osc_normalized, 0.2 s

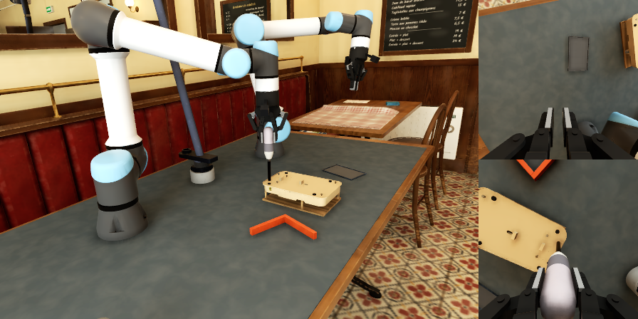R 334 -2 984, 0 -1 -100, -89 -45 1, 33. L 428 539 1092, -1 -26 -97, -29 -93 25, 11. Camera 913 -887 1257, -59 74 -32, 79 61 -6

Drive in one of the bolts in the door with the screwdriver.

[0.000, 0.000, 0.000, 0.000, 0.000, 0.000, 0.45, 0.000, 0.000, 0.000, 0.000, 0.000, 0.000, 0.74]
